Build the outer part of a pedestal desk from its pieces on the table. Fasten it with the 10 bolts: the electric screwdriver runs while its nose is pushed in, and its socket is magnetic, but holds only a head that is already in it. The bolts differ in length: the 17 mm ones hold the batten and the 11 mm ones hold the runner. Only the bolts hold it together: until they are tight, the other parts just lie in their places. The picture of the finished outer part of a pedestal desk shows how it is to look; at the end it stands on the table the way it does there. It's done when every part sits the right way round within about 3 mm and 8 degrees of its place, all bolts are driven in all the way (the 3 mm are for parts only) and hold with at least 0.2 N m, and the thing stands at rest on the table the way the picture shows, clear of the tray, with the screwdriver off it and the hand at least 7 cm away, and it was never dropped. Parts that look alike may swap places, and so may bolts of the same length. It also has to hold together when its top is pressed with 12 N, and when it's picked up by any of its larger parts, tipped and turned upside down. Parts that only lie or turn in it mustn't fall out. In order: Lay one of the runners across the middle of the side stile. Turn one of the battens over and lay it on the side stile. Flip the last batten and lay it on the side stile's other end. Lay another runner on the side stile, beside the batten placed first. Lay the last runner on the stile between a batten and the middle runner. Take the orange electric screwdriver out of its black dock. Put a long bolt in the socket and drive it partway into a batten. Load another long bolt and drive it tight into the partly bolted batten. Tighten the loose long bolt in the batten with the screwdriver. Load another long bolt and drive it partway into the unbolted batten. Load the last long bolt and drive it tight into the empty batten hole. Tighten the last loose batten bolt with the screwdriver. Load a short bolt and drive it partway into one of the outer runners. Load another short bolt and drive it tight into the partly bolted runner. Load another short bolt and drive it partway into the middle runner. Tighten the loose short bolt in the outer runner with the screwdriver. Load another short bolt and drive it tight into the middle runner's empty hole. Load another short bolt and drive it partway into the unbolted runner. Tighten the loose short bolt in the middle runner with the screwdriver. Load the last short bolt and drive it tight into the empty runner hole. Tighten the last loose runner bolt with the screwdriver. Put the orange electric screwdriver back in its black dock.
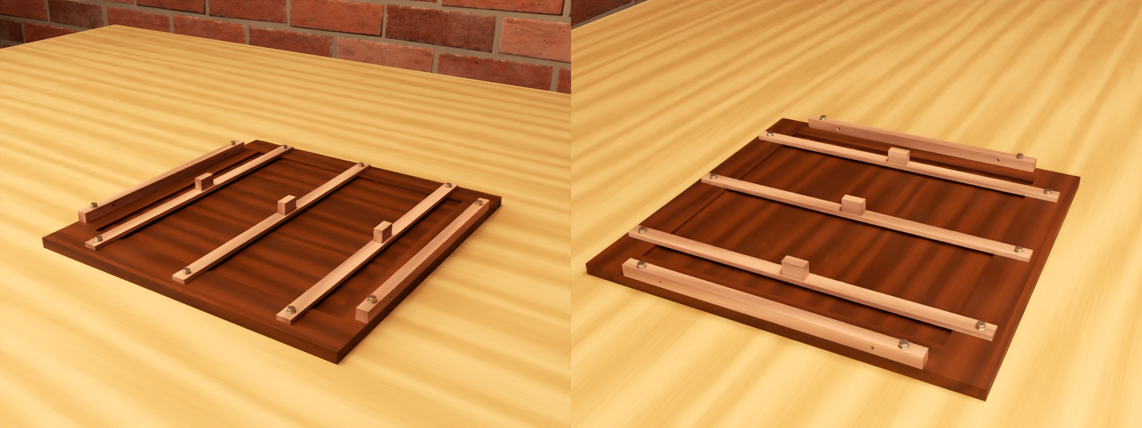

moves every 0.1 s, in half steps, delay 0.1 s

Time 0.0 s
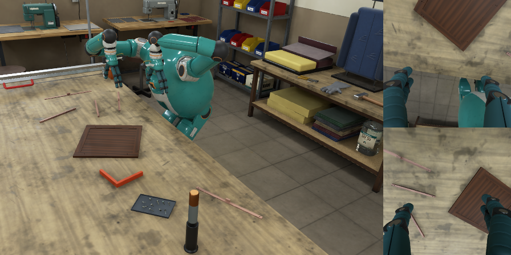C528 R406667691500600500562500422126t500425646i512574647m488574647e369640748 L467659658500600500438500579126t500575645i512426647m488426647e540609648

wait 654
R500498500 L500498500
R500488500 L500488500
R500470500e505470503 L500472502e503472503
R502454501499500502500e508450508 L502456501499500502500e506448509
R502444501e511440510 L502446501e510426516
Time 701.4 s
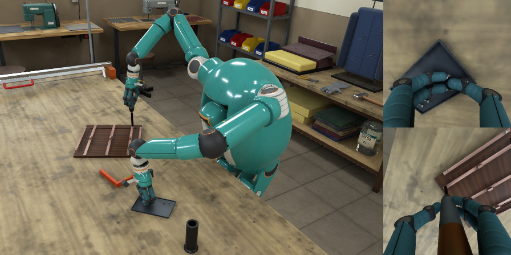C528 R435687666493600499456496410019t500482643i512517645m488519645e487583701 L469723516510599496449509586000t500508629i512493631m488493631e524638486

Lt500499499i500501499m500501499
Lt500498498i500503498m500503498
Lt500496497i500504498m500504498
Lm500503499
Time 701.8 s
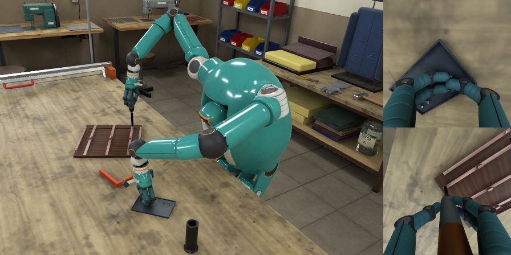C528 R435687666493600499456496410019t500482643i512517645m488519645e487583701 L469724516511599496449509586000t500506628i512495629m488495630e524638486

L498500500t500498500i500502500m500501500
L498498500i500501500
L496494501
L496488501t500498499i500502500
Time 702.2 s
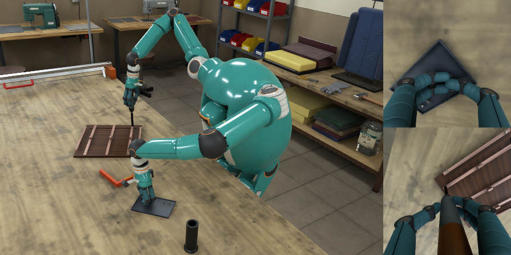C528 R435687666493600499456496410019t500482643i512516645m488519645e487583701 L469723516511599496449509586000t500505629i512496630m488496630e524638486

L494482501i500502499m500502499
L493476504
L493474504i500502499
L494484501t500497498i500503499
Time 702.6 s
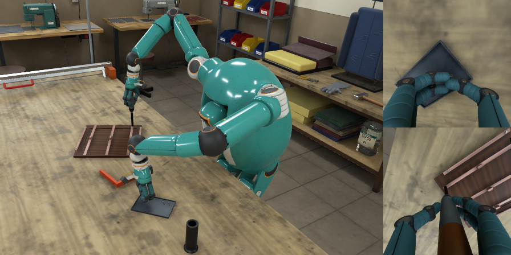C528 R435687666493600499456496410019t500482643i512517645m488519645e487583701 L469719516510599496449509586000t500505629i512496630m488496630e524636486

Lm500503499
Lt500496497i500503498
hold
R502524501 Lt500496498
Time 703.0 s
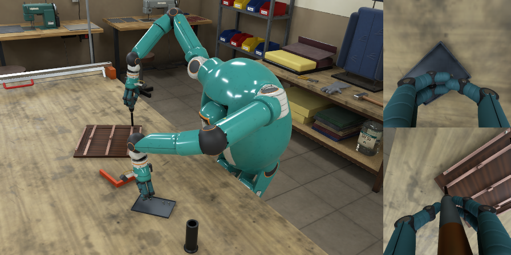C528 R435687666493600499456496410019t500482643i512516645m488519645e487583701 L468717516511599496449509586000t500505629i512497630m488497630e524635486

hold
hold
Lt500497498i500503499
hold
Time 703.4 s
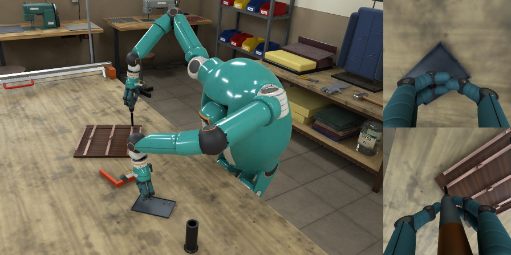C528 R435687666493600499456496410019t500482643i512516645m488519645e487583701 L468717516511599496449509586000t500505629i512496630m488497630e524635486

hold
hold
hold
hold
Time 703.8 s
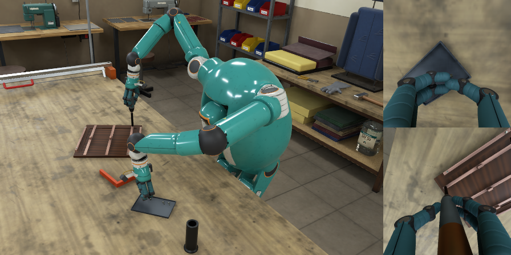C528 R435687666493600499456496410019t500482643i512516645m488519645e487583701 L468717516511599496449509586000t500505629i512497630m488497630e524635486

hold
hold
hold
hold
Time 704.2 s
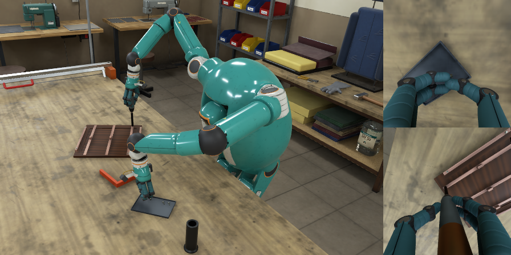C528 R435687666493600499456496410019t500482643i512516645m488519645e487583701 L468717516511599496449509586000t500505629i512497630m488497630e524635486

hold
hold
hold
hold
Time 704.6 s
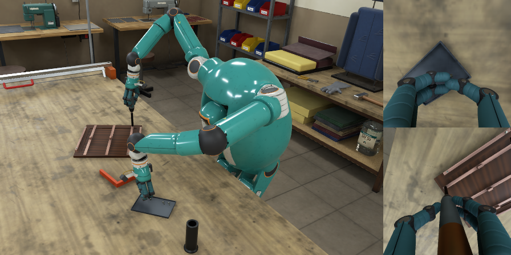C528 R435687666493600499456496410019t500482643i512516645m488519645e487583701 L468717516511599496449509586000t500505629i512497630m488497630e524635486

hold
hold
hold
hold
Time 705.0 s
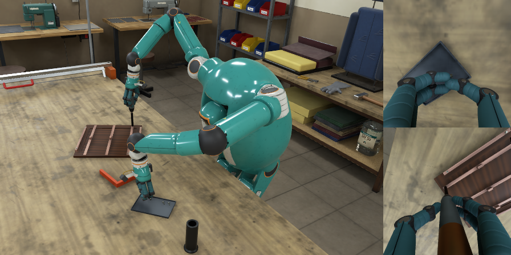C528 R435687666493600499456496410019t500482643i512516645m488519645e487583701 L468717516511599496449509586000t500505629i512497630m488497630e524635486

hold
hold
hold
hold
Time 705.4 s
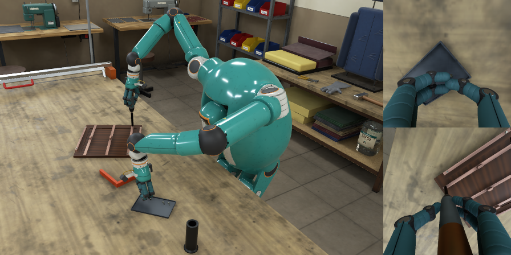C528 R435687666493600499456496410019t500482643i512516645m488519645e487583701 L468717516511599496449509586000t500505629i512497630m488497630e524635486

hold
hold
hold
hold
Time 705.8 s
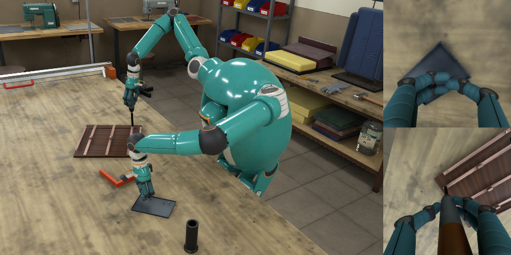C528 R435687666493600499456496410019t500482643i512516645m488519645e487583701 L468717516511599496449509586000t500505629i512497630m488497630e524635486

hold
hold
hold
hold
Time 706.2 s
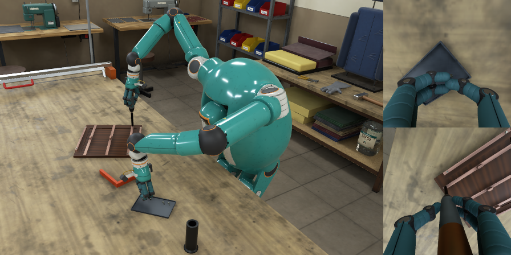C528 R435687666493600499456496410019t500482643i512517645m488519645e487583701 L468717516511599496449509586000t500505629i512497630m488497630e524635486

hold
hold
hold
hold
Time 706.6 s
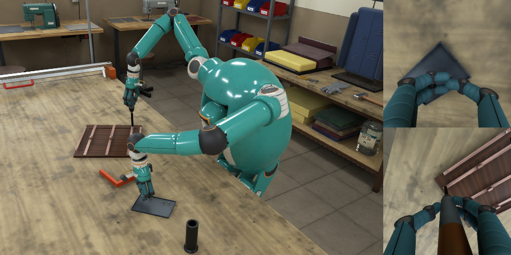C528 R435687666493600499456496410019t500482643i512517645m488519645e487583701 L468717516511599496449509586000t500505629i512497630m488497630e524635486

hold
hold
hold
R500518502 L493500504502502501500
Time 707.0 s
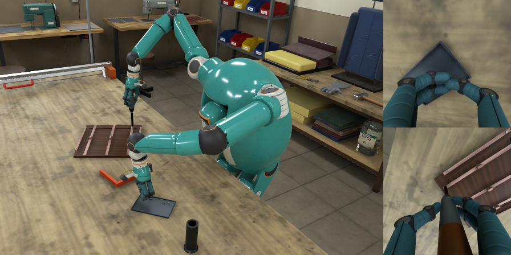C528 R435687666493600499456496410019t500482643i512516645m488519645e487583701 L468717516511599496449509586000t500505629i512497630m488497630e524635486

R500506502 L479500507504506507500
R498498507495500495500 L463498516511514518500
R490498517485500491500 L444496531521524534500
R484504527478500487500 L441496544533536548500
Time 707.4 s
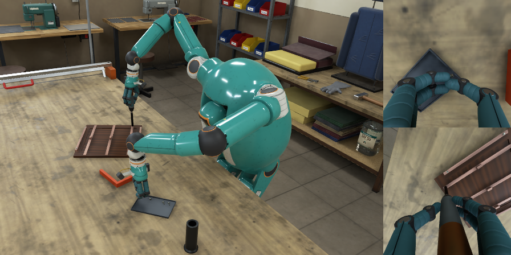C528 R434686667496600494456493411019t500482643i512517645m488519646e488583702 L460717520496600504458495591000t500505629i512497630m488497630e526636485

R482508533475500484500 L455494561544548561500
R480510534473500482500 L480492569551550565500
R481512532475500484500 L510492565552546559500
R484514529478500487500 L532492560550544551500
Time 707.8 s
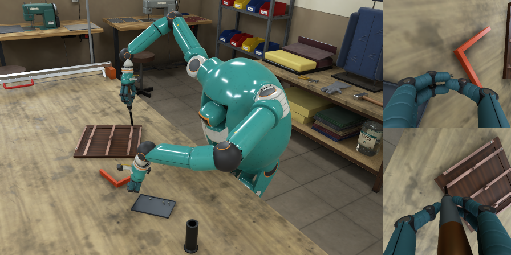C528 R430687674508597475454481413019t500482643i512517645m488519646e486590705 L454714535463582545503453588000t500505629i512497630m488497630e540648476

R486514526481500488500 L549496556546540544500
R487512522483500490500 L563498552543534539500
R491502515490500492500 L559500539534526529500
R496490509 L543500522523516517500i500502499
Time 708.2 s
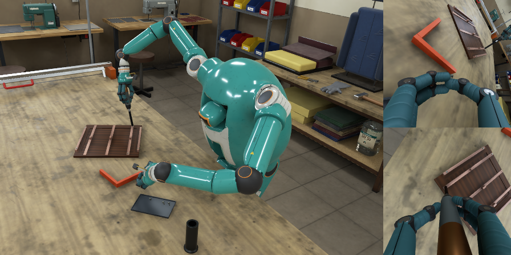C528 R428688678515592463453474416019t500482644i512517645m488519646e482595706 L466713546459553575539436566000t500505629i512497630m488497630e557667475

R499480504500500500500 L524500513512508507500
R498476499
R492472484499496502500 L502502501
R484468463497492505500
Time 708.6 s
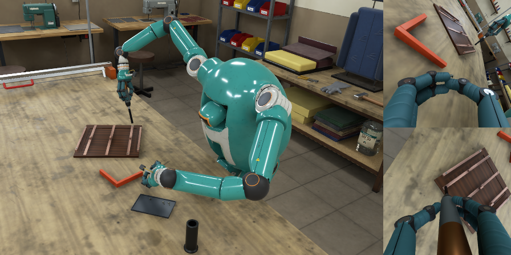C528 R427684678515592463453474416019t500482644i512517645m488519646e483594706 L469712548460547579544434562000t500505629i512497630m488497630e561670476

R480474437498488507500
R478484413496484507500
R481490400492480510500
R483490399491480513500
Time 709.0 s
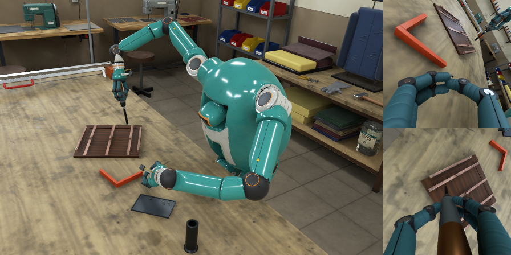C528 R423680663514591462464469412019t500482644i512517645m488519646e480595706 L469712548460547579543434561000t500505629i512497630m488497630e561670476

R489488398490480511500
R496488394490478511500m500476490
R504490394490478511500
R515490395490478511500
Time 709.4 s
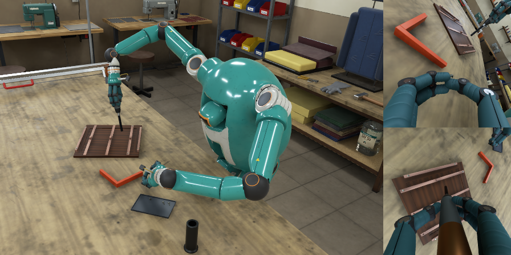C528 R421677637513590458484460410019t500482644i512516645m488519646e472603703 L469712548460547579543434562000t500505629i512497630m488497630e561670476

R521490396488478509500
R526492397488478509500
R529492400488478509500
R533494401488478509500
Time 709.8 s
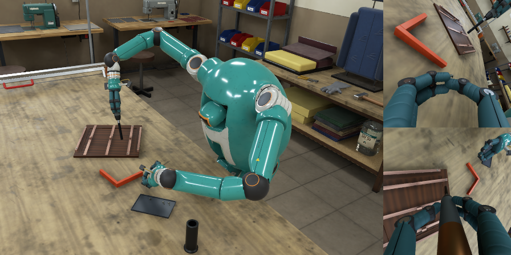C528 R426676616514587453500453412019t500482644i512516645m488519646e466608700 L469712548460547579543434562000t500505629i512497630m488497630e561670476

R540496403487478507500
R547496406487478505500e463530466
R549492409487478505500
R550486411487480507500
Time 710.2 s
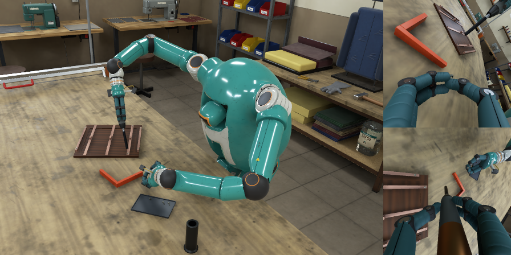C528 R435675595518583448517445418019t500482644i512516645m488519646e458616694 L469712548460547579543434562000t500505629i512497630m488497630e561670476

R557488416487480505500
R565488420486480503500
R563498431490484502500
R556510445492488502500e476520461
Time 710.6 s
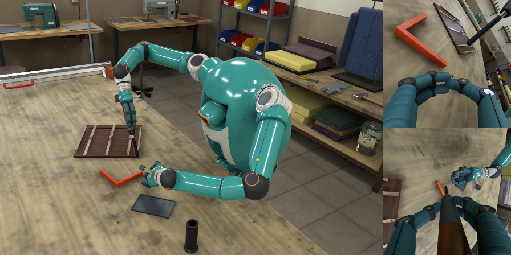C528 R450673575524579444532439428019t500482644i512516645m488519646e449624682 L469712548460547579543434561000t500505629i512497630m488497630e561670476

R543520456494492501500
R529528468
R515522478
R509522487
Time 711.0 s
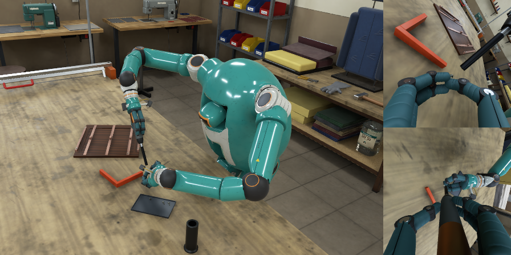C528 R457678567525578443535437430019t500482644i512516645m488519646e445629676 L469712548460547579543434562000t500505629i512497630m488497630e560670476

R503512495
hold
hold
hold
hold
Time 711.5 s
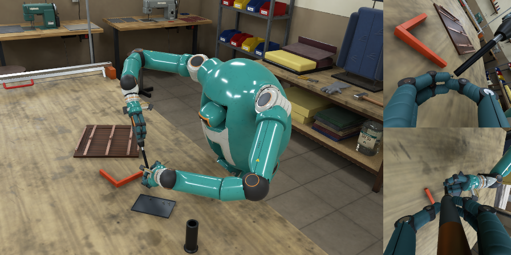C528 R458680567525578442535437430019t500482644i512516645m488519646e445630675 L469712548460547579543434561000t500505629i512497630m488497630e560670476

hold
hold
L500498500
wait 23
R498502500
R498504500
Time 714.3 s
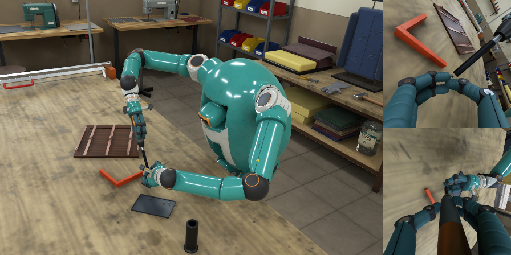C528 R458680567525578442535437430019t500482644i512516645m488519646e445630675 L469712548460547579543434561000t500505629i512497630m488497630e560670476

R500506500
R501504498
R501504498
R501504498
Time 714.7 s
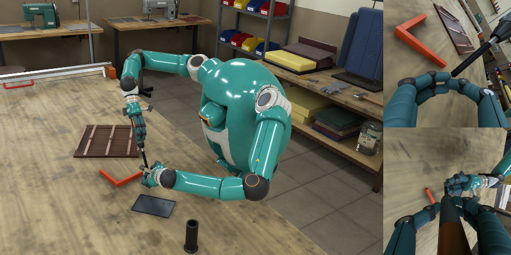C528 R458681566525578442535437430019t500482644i512516645m488519646e445630675 L469712548460547579543434562000t500505629i512497630m488497630e560670476

R500504500501504498500
R500502502502510493500
R500500500507520488500
R500498498512530481500 Lt500498499
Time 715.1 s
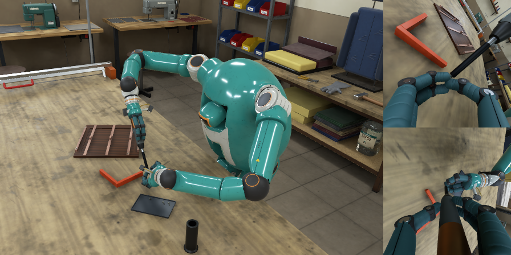C528 R458682566525578443526438426019t500482644i512516645m488519646e445630675 L469712548460547579543434561000t500505629i512497630m488497630e561670476

R503498495513536478500
R505498495515540476500
R506498499514542474500 Lm500502499
R504500501514540474500e499488496
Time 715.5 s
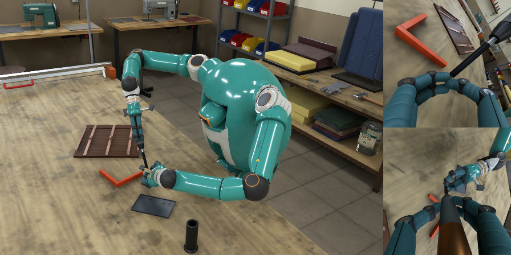C528 R458681566522580444491445417019t500482644i512516645m488519646e444629673 L469712548460547579543434561000t500505629i512497630m488497630e561670476

R500502502
R496500501500500500500
R496502501493480512500
R498498500487466522500
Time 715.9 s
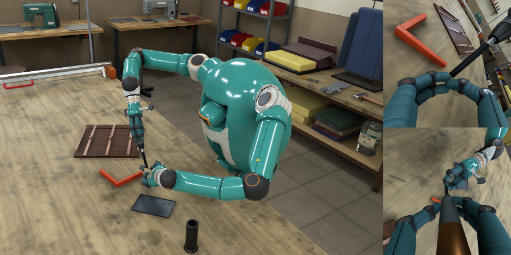C528 R458682566522580445484447417019t500482644i512516645m488519646e444628673 L469712548460547579543434561000t500505629i512497630m488497630e561670476

R500498500486460526500
R502498500486460526500
R502500500486460526500
R500500500484460527500
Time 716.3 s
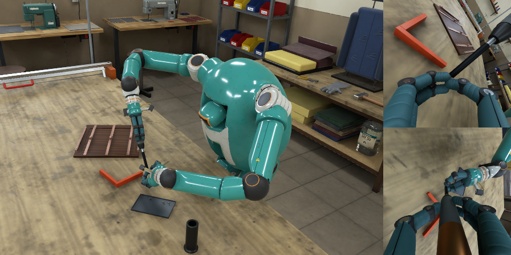C528 R458682566524579443519439423019t500482644i512516645m488519646e445630674 L469712548460547579543434561000t500505629i512497630m488497630e560670476

R499500502484460525500 Lt500496497i500504498m500504498
R496500501485460524500 Lt500498498i500502498m500502499
R496500499486458526500
R498498499486458526500e500504498
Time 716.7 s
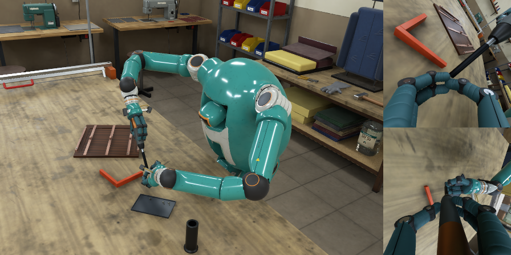C528 R458682566527577442552438442019t500482644i512516645m488519646e445632675 L469712548460547579543434561000t500505629i512497630m488497630e560670476

R500498498484460527500 Lt500497499m500502499
R500500500484460527500
R500502500486460526500 Li500503499
R498500500486460526500 L500500500
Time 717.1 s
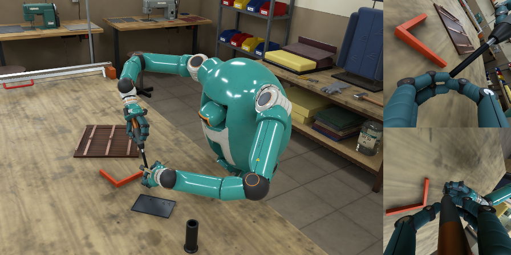C528 R457682566530576442581447473019t500482644i512516645m488519646e445634675 L469712548460547579543434562000t500505629i512496630m488497630e561670476

R498498500485460524500
R500498498485462522500
R500498498491476515500 Lt500499499i500501499m500501500
Lt500497498i500503498m500502499
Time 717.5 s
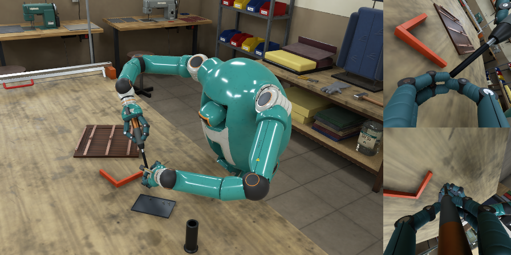C528 R457682566533575443591460499019t500482644i512516645m488519646e445637674 L469712548460547579543434561000t500505629i512496631m488497630e561670476

R500498500
hold
Lm500503498
Lt500496497i500504498
Lt500497498i500503498
L502502500m500502499
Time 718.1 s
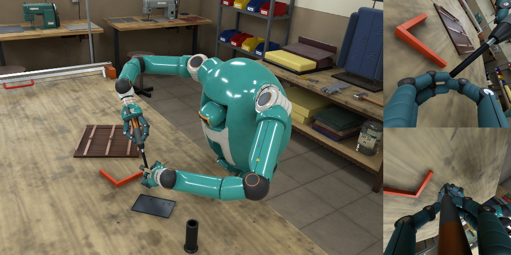C528 R457682566533576443592460500019t500482644i512516645m488519646e445636674 L469712548460547579543434561000t500505629i512496631m488497630e561670476

L501504498t500498499i500503499
L500506494t500499499i500501499m500500499
L502508491
L504512491t500499499
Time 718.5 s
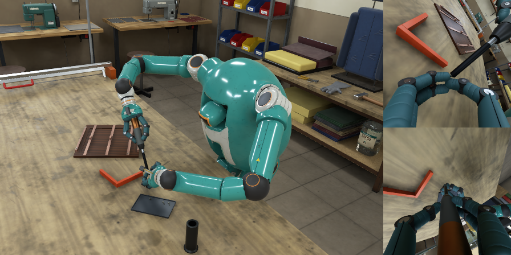C528 R457682566533575443592460500019t500482644i512516645m488519646e445637674 L469713547460547579543434561000t500505629i512497631m488497630e561670476

L504510491m500501500
L502506493t500499500
L501506496
L501506496
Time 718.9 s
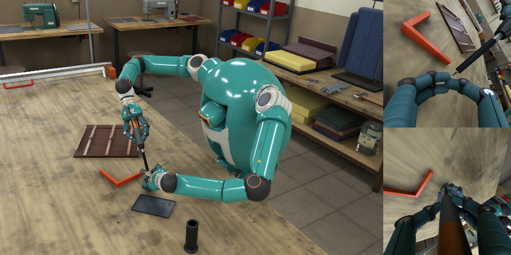C528 R457682566533575443592460500019t500482644i512516645m488519646e445637674 L470715545460547579543434561000t500505629i512497630m488496630e562671476

L501504498
hold
hold
hold
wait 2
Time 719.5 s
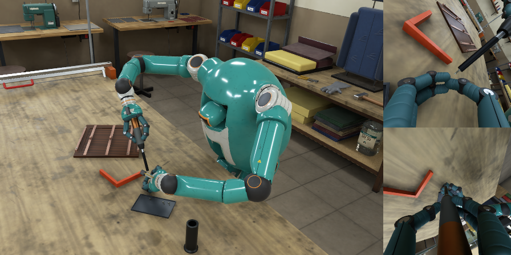C528 R457682566533575443592460500019t500482644i512516645m488519646e445637674 L470716545460547579543434561000t500505629i512497630m488496631e562672476

hold
hold
hold
hold
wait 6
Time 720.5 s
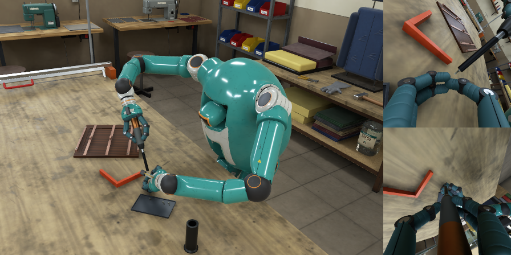C528 R457682566533575443592460500019t500482644i512516645m488519646e445637674 L470716545460547579543434561000t500505629i512497630m488496631e562672476

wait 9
Ri500479491
hold
hold
hold
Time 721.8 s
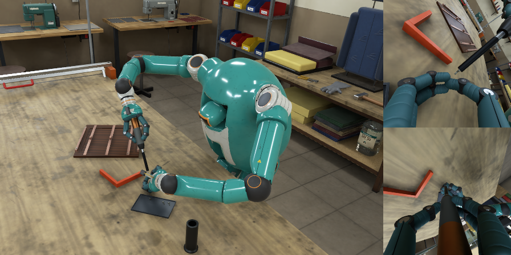C528 R457682566533575443592460500019t500482644i512516645m488519646e445637674 L470716545460547579543434561000t500505629i512497630m488496631e562672476

hold
hold
hold
hold
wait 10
